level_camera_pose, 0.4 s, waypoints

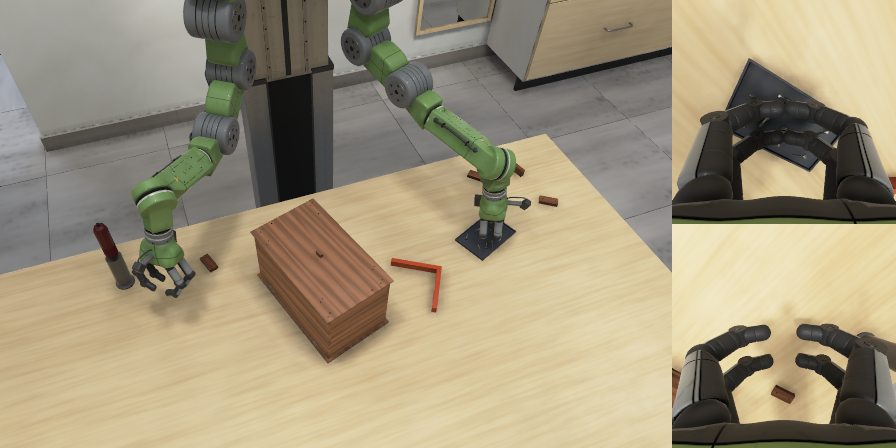R -392 1119 753, -8 97 -24, -94 1 34, 25, tips 18 -20 131, 18 20 130, -18 20 131, -18 -20 130. L 433 1208 998, 16 98 -5, -31 0 -95, 0, tips 18 7 130, 18 -6 129, -18 -7 130, -18 7 130. Base. Camera 1988, 0 76 65, 100 0 0
R402780438492597476406501534025t500500500i500500500m500500500r500500500 L608802500516598495469500405000t500500500i500500500m500500500r500500500 B500500500

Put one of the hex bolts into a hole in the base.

R402780438492597476406501534024i500500501r500500501 L599792492513598488431500427000t500498499i500501499m500502499r500498499
